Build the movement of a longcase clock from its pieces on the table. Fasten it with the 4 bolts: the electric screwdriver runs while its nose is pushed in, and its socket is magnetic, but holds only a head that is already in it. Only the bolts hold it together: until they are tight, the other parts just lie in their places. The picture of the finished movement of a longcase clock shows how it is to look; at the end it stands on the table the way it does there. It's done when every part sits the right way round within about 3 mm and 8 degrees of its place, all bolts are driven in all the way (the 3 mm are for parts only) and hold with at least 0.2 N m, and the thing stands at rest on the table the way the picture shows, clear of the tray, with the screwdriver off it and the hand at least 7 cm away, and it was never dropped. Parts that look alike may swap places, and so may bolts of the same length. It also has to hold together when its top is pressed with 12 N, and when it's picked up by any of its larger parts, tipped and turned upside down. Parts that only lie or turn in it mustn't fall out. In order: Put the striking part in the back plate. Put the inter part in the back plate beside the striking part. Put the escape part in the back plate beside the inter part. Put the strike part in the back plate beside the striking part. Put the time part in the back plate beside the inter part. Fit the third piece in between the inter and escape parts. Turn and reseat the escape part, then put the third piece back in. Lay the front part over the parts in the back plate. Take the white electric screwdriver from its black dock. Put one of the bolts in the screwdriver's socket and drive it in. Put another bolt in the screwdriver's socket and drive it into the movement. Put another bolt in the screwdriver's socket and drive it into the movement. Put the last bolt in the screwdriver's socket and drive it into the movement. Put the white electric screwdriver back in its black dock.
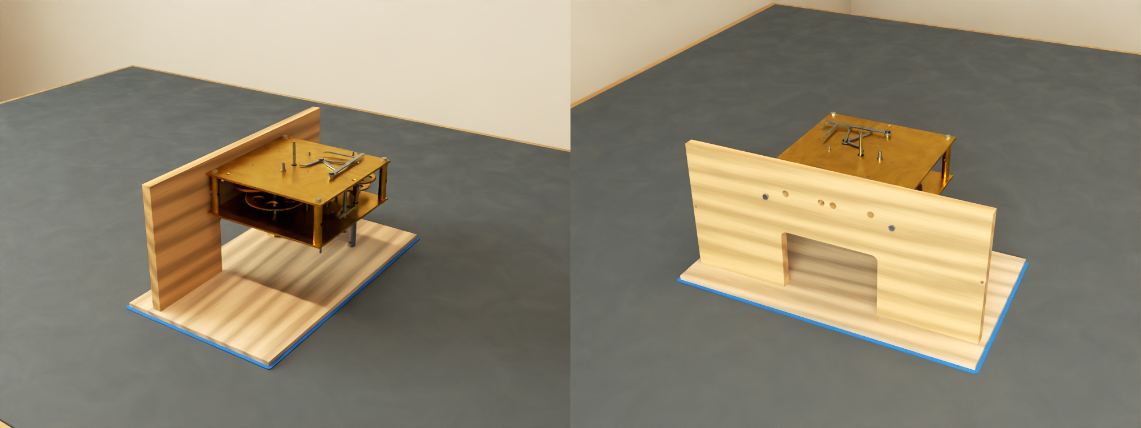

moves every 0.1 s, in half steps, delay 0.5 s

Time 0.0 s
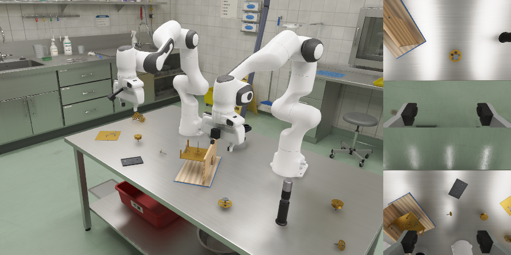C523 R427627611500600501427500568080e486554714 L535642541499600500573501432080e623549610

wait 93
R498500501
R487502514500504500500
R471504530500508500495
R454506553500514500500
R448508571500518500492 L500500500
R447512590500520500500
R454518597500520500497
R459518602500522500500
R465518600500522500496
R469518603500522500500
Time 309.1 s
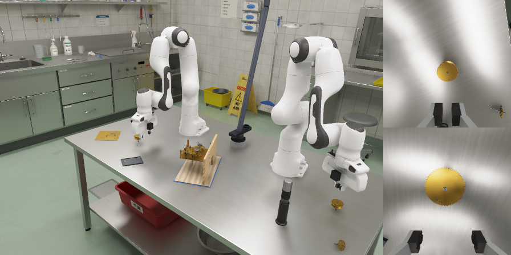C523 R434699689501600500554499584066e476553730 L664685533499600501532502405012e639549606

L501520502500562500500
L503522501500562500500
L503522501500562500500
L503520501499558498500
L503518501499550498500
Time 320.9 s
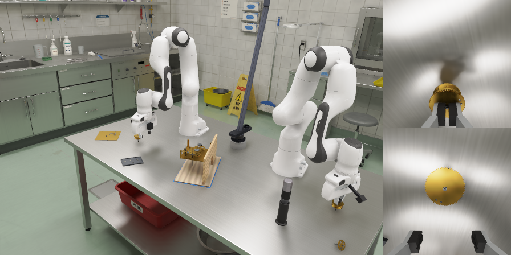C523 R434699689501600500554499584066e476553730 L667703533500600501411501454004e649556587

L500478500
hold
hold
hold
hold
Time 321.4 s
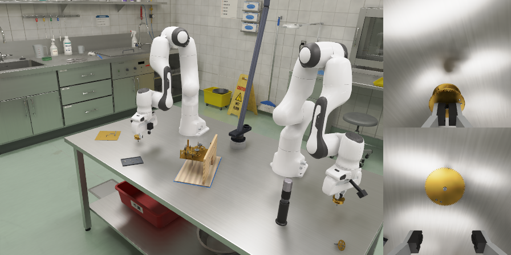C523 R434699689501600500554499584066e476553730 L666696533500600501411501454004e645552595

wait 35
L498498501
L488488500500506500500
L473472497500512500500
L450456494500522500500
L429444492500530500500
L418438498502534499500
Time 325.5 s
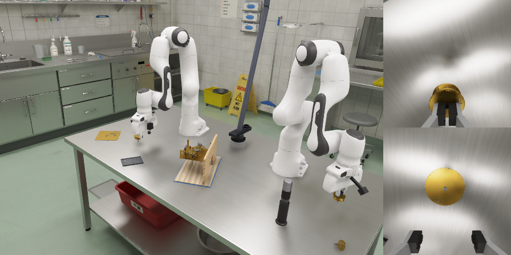C523 R434699689501600500554499584066e476553730 L666693533500600501411501454004e643551597

L413438505503536501500
L412444511501536502500
L408448515501536502500
L406454521501536502500
L405460526501536502500e486512577
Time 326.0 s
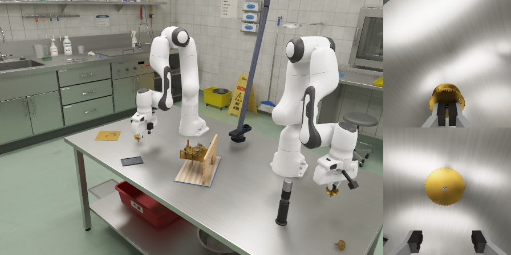C523 R434699689501600500554499584066e476553730 L654683532501600501404501470004e635549607

L402466530503536501500
L400468531503536501500
L401472533501536502500
L402474537501536502500e518512545
L404478541502536503500
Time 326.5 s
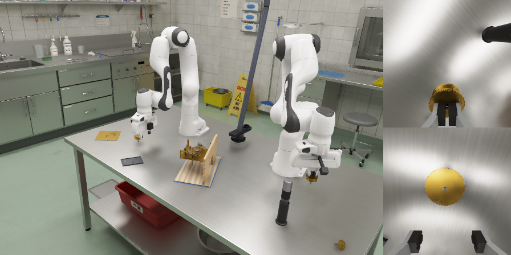C523 R434699689501600500554499584066e476553730 L631670536501600501400501503004e627549630

L405480542502536503500e522508527
L406482544501536502500
L406482544501536502500
L404484545501536502500e515500498
L404486545501536502500
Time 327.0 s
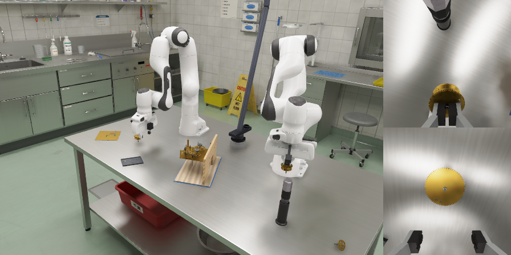C523 R434699689501600500554499584066e476553730 L605663546502600501406501535004e628553645

L404488550501536502500
L405490551502536503500e504492479
L405492551502536503500
L406496553501536502500
L408498557501536502500e485490469
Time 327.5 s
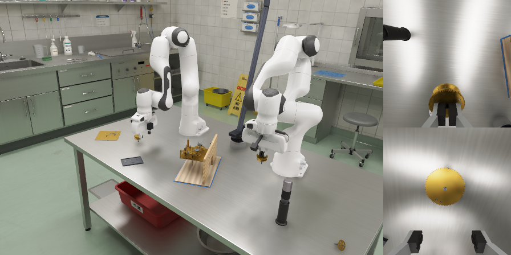C523 R434699689501600500554499584066e476553730 L580658557501600501423501564004e634554650

L410498560501536502500
L412498564502536503500
L415500569502536503500
L418502574501536502500e473494469
L420506578501538502500
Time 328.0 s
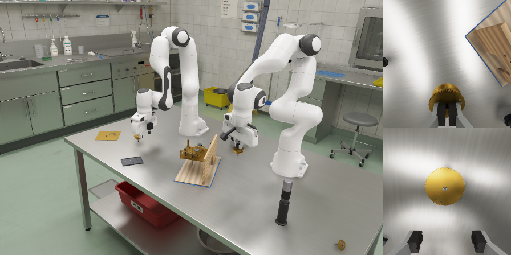C523 R434699689501600500554499584066e476553730 L556657571501600501448500585004e634552644

L429512582501538502500
L438516586502536503500
L454522581502532503500
L468532569501526502500
L482538542501516502500
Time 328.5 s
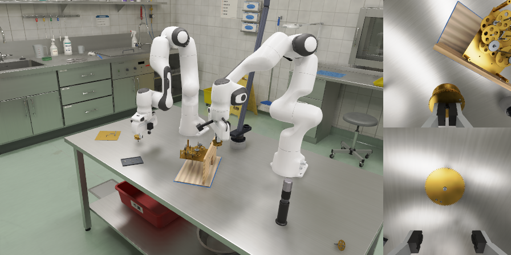C523 R434699689501600500554499584066e476553730 L533657589500600501478499598004e629550636

L492540518
L498528504
L500512500
hold
hold
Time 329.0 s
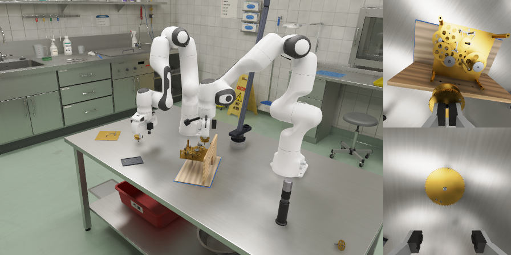C523 R434699689501600500554499584066e476553730 L521663609500600501507499600004e622550627

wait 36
L500500500
L503508501503500501500
L504518500504498500500
L505524497505498502500
L505526497505498502500
L502524499
L500522500501500502500
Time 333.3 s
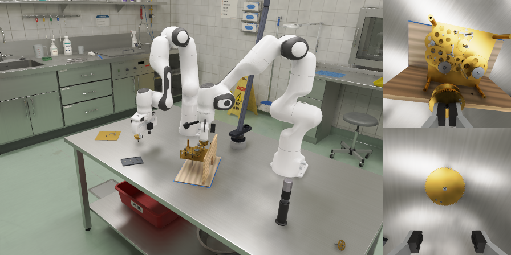C523 R434699689501600500554499584066e476553730 L520668610499600502508498600004e618550622

L500518500
L502518499
L500516500499500503500
L500516500
L500510500
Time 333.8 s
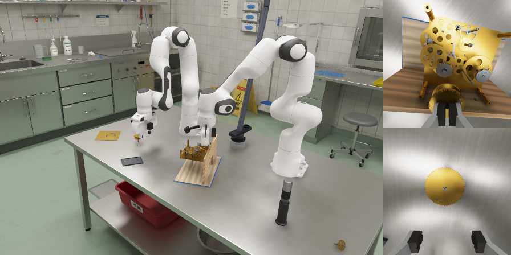C523 R434699689501600500554499584066e476553730 L521674610499600506507494600004e614551617

hold
hold
hold
hold
hold
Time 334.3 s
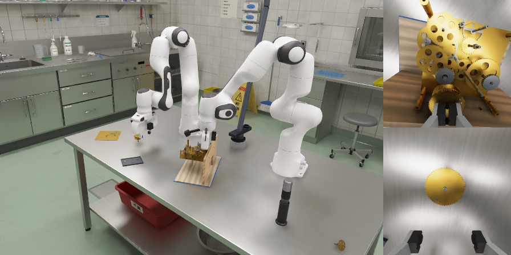C523 R434699689501600500554499584066e476553730 L521678610497600506507495600004e611552613

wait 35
L500500500501500502500
hold
L500502500501498502500
L500504500
hold
hold
L498500501
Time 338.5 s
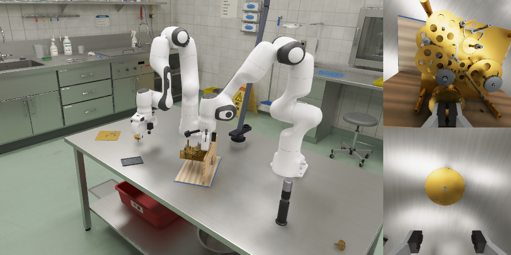C523 R434699689501600500554499584066e476553730 L522679610496600506507494600004e611552612

hold
L500502500
hold
L500502500
hold
hold
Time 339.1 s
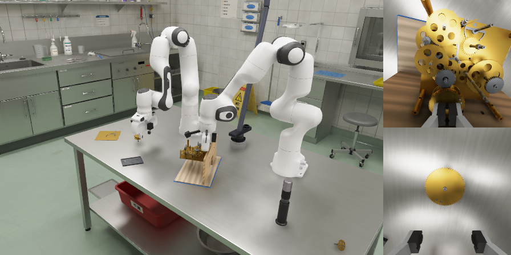C523 R434699689501600500554499584066e476553730 L522680610495600506506494600004e611552611

L500500500
L500502500
hold
hold
hold
